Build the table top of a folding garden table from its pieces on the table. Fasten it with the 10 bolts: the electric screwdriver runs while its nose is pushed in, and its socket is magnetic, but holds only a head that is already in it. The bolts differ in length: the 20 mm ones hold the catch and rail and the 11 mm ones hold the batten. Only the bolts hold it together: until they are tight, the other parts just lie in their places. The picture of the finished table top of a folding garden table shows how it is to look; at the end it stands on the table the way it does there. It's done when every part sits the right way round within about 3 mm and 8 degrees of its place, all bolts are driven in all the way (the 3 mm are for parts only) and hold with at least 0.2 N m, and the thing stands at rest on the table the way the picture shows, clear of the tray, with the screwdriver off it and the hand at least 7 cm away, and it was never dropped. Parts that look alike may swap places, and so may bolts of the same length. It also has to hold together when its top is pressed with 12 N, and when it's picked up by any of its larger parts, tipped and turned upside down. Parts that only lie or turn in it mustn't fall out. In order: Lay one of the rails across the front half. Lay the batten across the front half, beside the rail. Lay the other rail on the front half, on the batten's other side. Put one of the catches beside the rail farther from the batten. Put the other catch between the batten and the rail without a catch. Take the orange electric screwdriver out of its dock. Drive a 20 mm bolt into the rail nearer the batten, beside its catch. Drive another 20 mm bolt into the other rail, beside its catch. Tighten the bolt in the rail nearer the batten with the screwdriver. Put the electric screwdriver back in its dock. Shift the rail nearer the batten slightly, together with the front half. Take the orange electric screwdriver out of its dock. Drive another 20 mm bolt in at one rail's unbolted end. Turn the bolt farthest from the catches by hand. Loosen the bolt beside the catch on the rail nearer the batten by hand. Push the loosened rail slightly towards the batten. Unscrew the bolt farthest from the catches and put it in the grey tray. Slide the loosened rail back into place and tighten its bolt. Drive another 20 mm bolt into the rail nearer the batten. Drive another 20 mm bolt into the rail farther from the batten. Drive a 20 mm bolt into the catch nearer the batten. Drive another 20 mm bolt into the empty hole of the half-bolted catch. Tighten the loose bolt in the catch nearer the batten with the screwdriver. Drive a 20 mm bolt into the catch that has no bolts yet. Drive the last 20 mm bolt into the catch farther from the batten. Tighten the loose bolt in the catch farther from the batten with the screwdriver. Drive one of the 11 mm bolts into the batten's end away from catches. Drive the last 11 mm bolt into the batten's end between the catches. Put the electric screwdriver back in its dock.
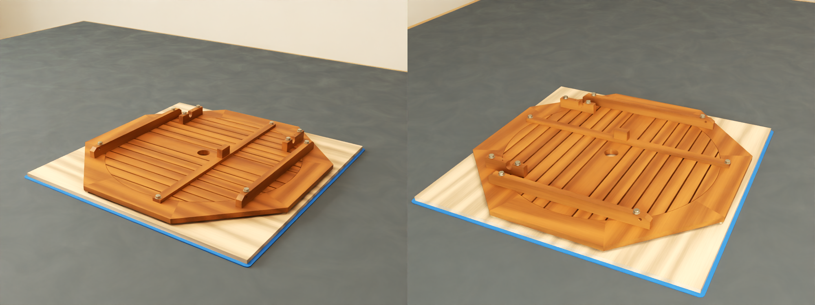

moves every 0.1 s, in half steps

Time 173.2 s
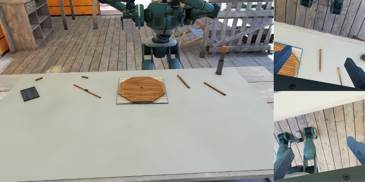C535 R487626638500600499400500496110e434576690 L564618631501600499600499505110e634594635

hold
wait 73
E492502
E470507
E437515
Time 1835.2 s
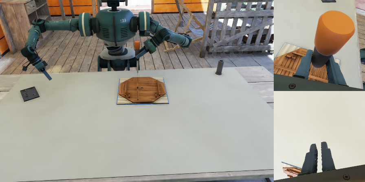C535 R351681551542591494451528582010e325613627 L500642556422561491488499599029e585640613

R397520509504488540500 L589508528500506500500
R397522509506490538500 L589510528500506500500
R399526509508492538500 L589514526502506500500
R399526511510492539500 L585522524502506500500
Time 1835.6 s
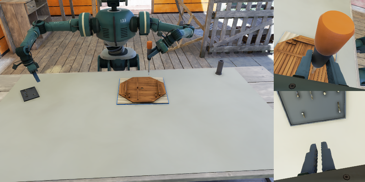C535 R329686553515599501439508579010e325615626 L519645561421561495493499600029e593628631

R407532512512492537500 L575530520500506500500
R419538510512494533500 L561536517
R444540505511496525500 L543538514500502500500
R466538502507498516500 L528536509
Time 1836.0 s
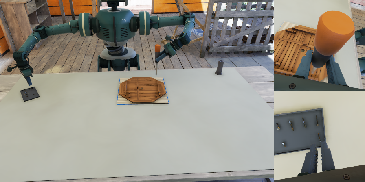C535 R313693555494599510437489576010e326623623 L531653565421561496495499600029e594609639

R486530499 L514528505
R496518500 L504516502
R500508500 L500506502
hold
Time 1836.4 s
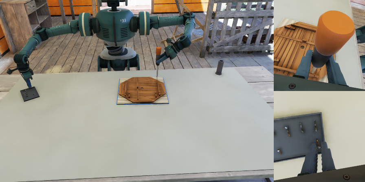C535 R312696555491599510437487576010e326627622 L532656565421561497495499600029e594608639

hold
hold
hold
hold
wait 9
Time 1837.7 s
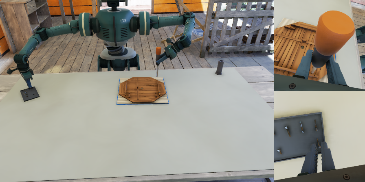C535 R312696555492599510437487576010e326627622 L532656565421561497495499600029e594608639

hold
hold
hold
hold
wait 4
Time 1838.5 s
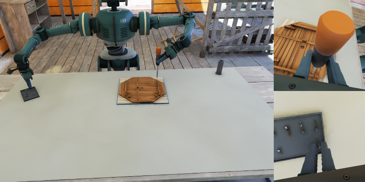C535 R312696555492599510437487576010e326627622 L532656565421561497495499600029e594608639

hold
hold
hold
hold
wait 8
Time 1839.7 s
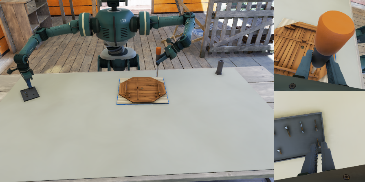C535 R312696555492599510437487576010e326627622 L532656565421561497495499600029e594608639

hold
hold
hold
hold
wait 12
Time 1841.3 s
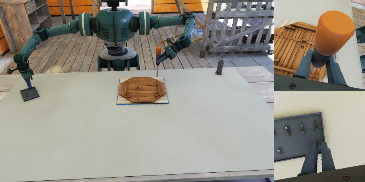C535 R312696555492599510437487576010e326627622 L532656565421561497495499600029e594608639

hold
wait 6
R500502500
R500506500 L502502504
R498510500500498500500 L504504506
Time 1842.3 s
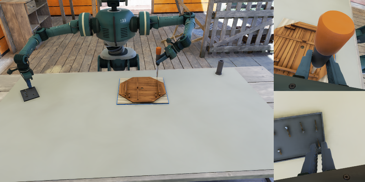C535 R312697555492599510437487576010e326627622 L532656565421561497495499600029e594608640

R498510500 L504504508
R498510498502498500500 L502504510
R498510498 L502506510
R498510498 L502506508
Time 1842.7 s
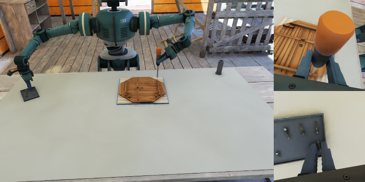C535 R312699555491599511436486575010e327629621 L532658567421561496495499600029e593604641

R498508500 L502504504
R500508500 L502502502
R500510500
R500510500 L500500500
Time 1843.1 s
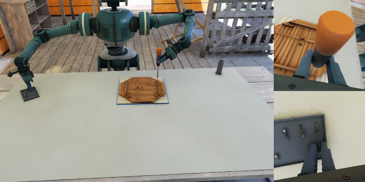C535 R311701555491599511436486575010e327630621 L533659568421561496495499600029e593604641

R500508502
R500508502
R500500500
hold
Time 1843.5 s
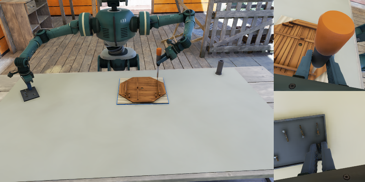C535 R311702555491599511436486575010e327630621 L533659568421561496495499600029e593604641

hold
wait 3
R502500498
R502500496
R504500494
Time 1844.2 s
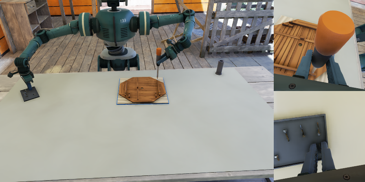C535 R312701554491599511436486575009e327631621 L533659568421561497495499600029e593604641

R502500494496500498500
R502502496490500492500
R500502498486500489500
R500504500487500487500
